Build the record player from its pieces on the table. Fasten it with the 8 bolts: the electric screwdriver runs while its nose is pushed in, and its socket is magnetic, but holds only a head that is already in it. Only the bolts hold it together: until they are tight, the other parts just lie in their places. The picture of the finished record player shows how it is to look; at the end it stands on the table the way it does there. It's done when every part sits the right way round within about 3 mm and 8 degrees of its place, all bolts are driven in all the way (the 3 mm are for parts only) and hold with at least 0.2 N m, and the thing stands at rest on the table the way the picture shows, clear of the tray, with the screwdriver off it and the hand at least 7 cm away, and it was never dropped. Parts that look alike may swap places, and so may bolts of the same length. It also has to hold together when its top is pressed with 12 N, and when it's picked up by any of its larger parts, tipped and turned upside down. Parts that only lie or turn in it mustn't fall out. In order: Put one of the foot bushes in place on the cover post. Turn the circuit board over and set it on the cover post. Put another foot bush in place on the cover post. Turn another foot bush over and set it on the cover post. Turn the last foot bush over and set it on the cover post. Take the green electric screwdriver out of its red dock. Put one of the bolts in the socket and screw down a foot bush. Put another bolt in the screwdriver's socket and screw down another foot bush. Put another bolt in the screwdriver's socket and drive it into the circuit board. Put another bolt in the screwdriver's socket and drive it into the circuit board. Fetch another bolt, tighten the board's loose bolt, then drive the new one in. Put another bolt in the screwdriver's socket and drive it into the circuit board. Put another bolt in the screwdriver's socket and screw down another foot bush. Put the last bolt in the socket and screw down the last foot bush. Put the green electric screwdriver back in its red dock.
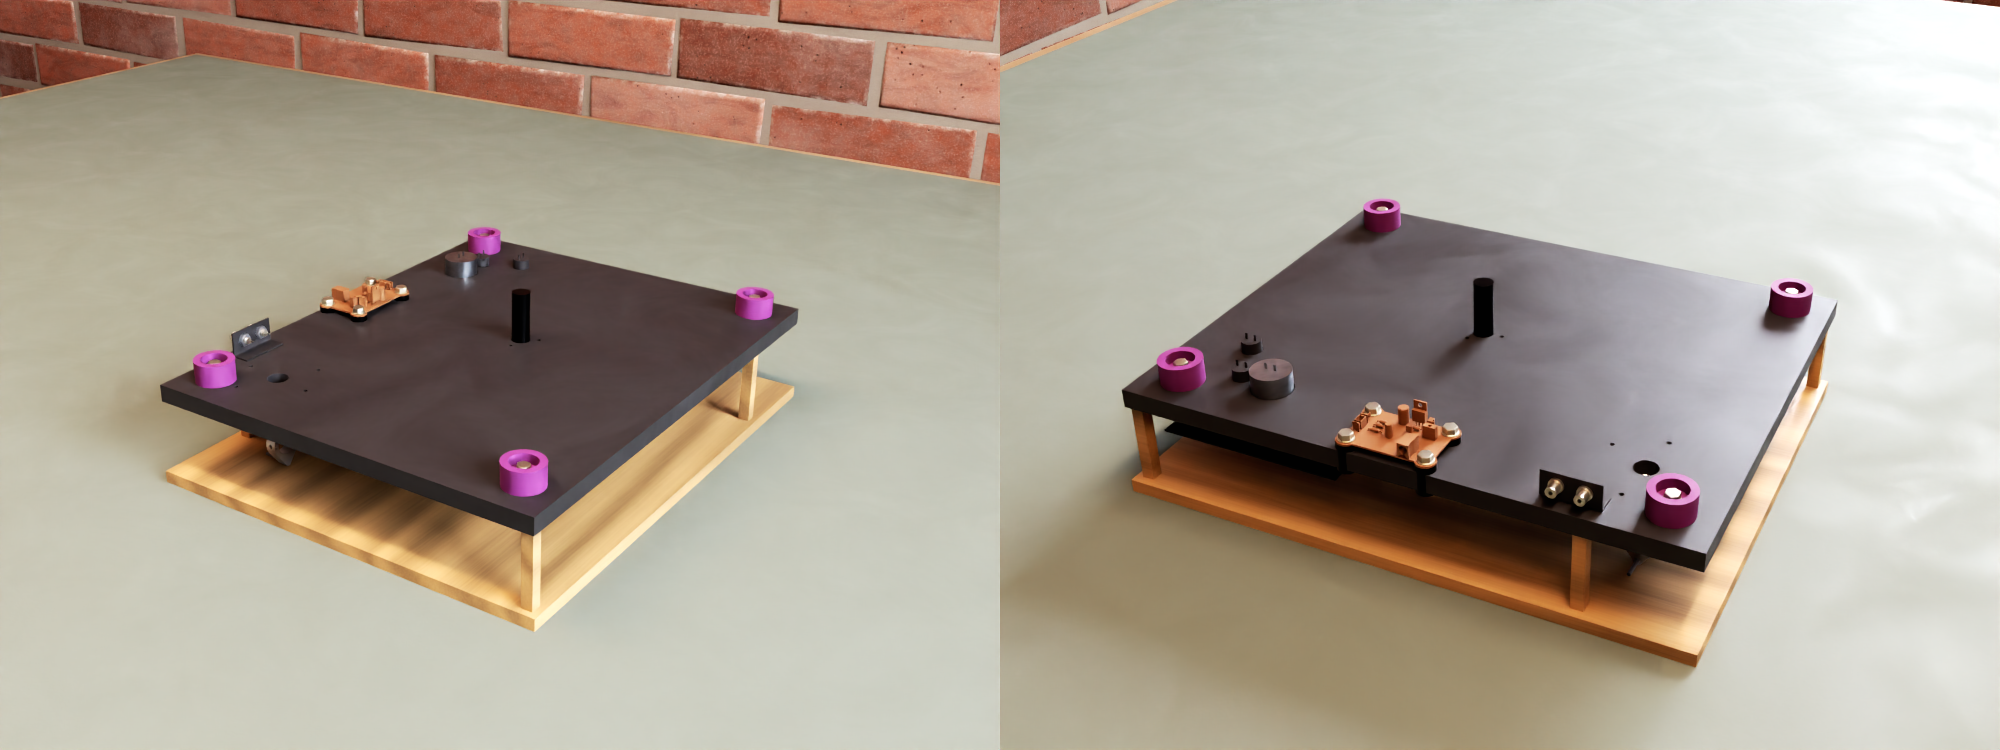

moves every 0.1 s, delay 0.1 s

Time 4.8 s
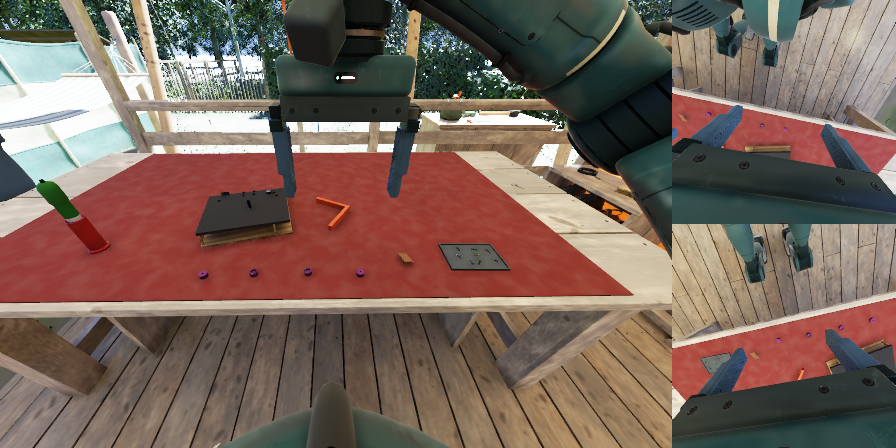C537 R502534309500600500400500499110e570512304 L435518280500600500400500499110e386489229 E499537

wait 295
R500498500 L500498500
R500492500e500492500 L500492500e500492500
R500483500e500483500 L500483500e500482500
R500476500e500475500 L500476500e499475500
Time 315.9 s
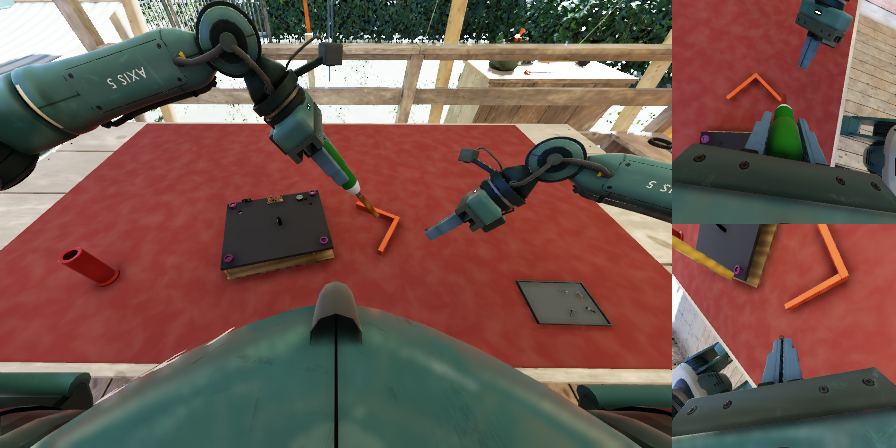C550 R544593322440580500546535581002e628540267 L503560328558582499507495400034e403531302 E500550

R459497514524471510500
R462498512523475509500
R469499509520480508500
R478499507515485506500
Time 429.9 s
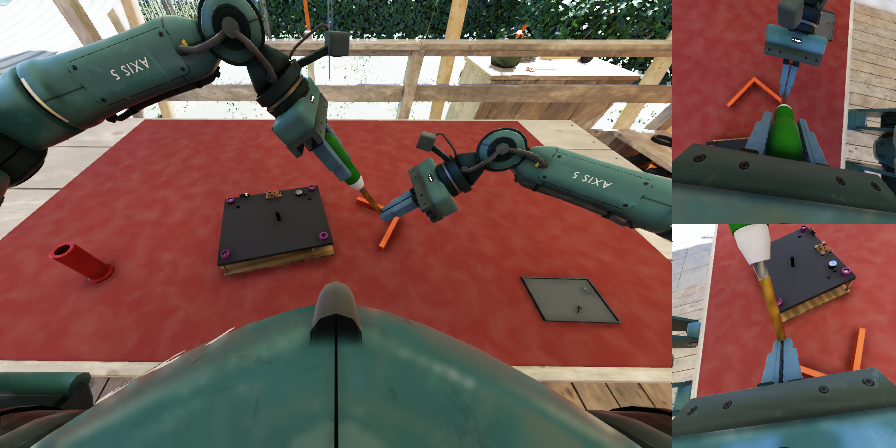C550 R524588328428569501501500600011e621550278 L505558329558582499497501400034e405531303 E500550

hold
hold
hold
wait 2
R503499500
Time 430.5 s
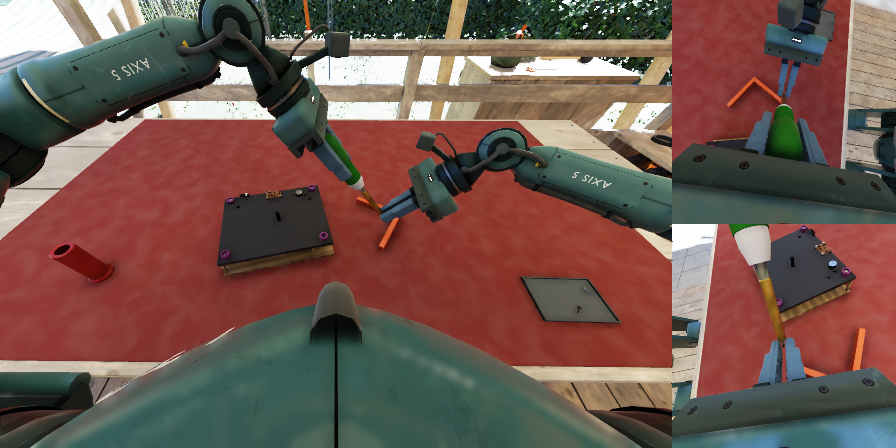C550 R524588328428569501501500600008e621550278 L505558329558582499496501400034e405531303 E500550

R510496499
R519494498499500499500 L498497500
R528495496498501497500e511489483 L494492500
R537498493497503494500 L488487504500500502500
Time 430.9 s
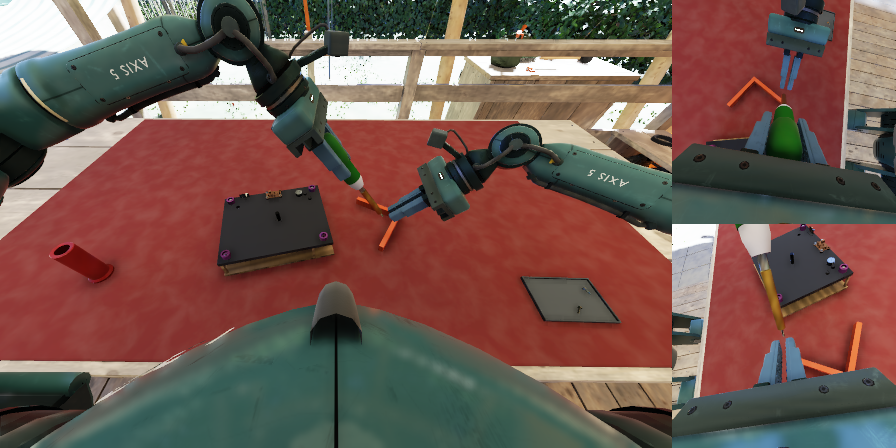C550 R532587327429571500502502600008e624549274 L504558329558582498496501400034e404531303 E500550

R545500488496505491500 L482488511500500505500
R551502486495506489500 L476492520500500509500
R552502485495506488500 L469494529500500513500
R552504485495506488503 L464499535500500516500
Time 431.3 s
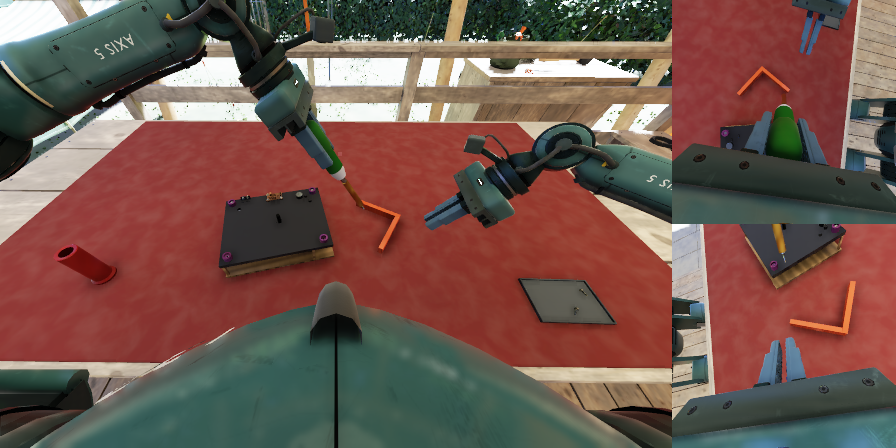C550 R552588321440580501511507599008e630545261 L494555337547588498496500400034e404528303 E500550

R552506486496506489503 L462504537501500516500
R552508486496506489497 L461507538501500517500
R551510486496507489500 L460509538501500517500
R552511486496507488500 L461510538501500517500
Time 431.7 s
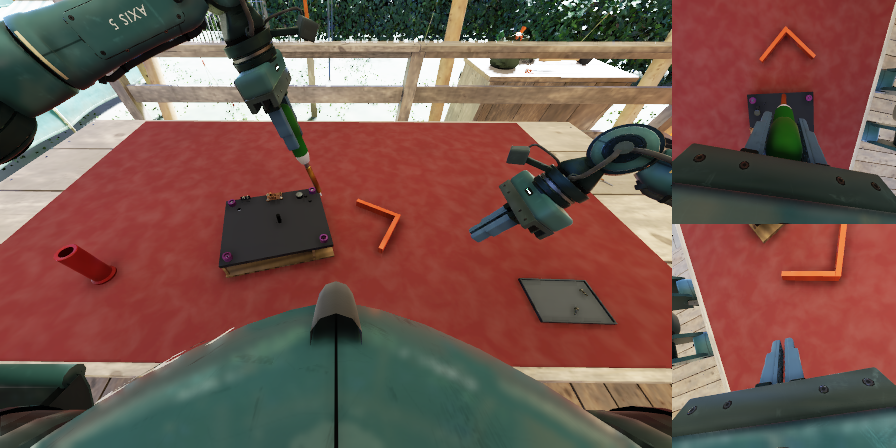C550 R574591315454589501522510597005e634541248 L477558352524597499496500400034e409524305 E500550

R552510486496507488500 L463512537501500516500
R552509487497507489500e502497476 L468513532501500514500
R553510487497507489500 L475513524501500511500
R553511486497507489495 L484513515501500508500
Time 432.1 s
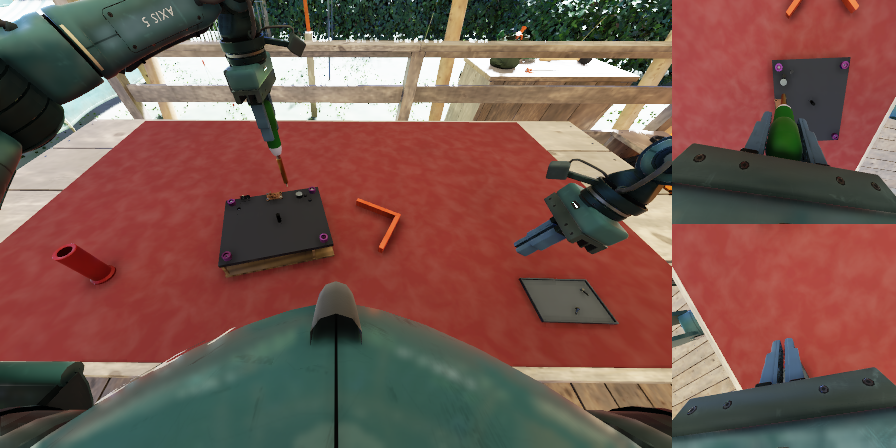C550 R597594309469595500533511594005e635537237 L464563366505600499496499400034e416522307 E500550

R552512487498508489500 L492513508
R552515488498508488500 L497512503500500502500
R550517488499507489500e499498486 L499506501
R550518488499507489500 Le500499500
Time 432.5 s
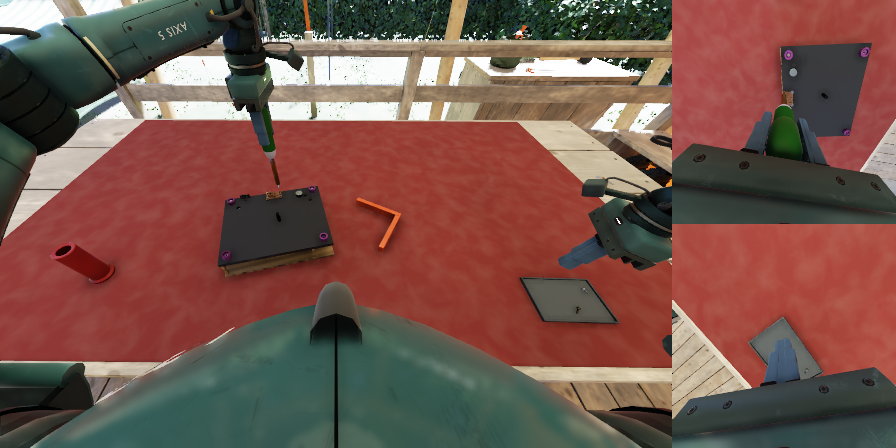C550 R618600304485599500545507589000e635534230 L462567368500600500496500400034e418523308 E500550

R548518488499507489500e499498490
R542518489500506490500 Le499497499
R531519492500505493500e500503496
R520516496500503496500
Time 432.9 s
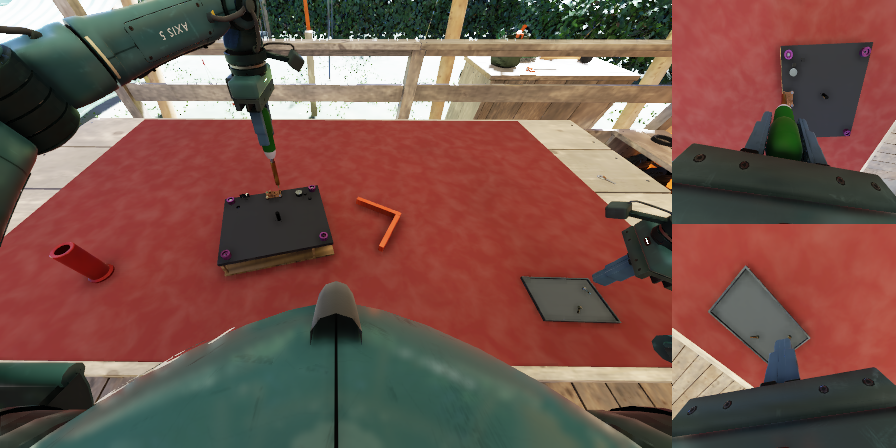C550 R636608299498600500554501584000e634533227 L462567368500600500496500400034e418523308 E500550

R510516498500501498500
R504513498
hold
hold
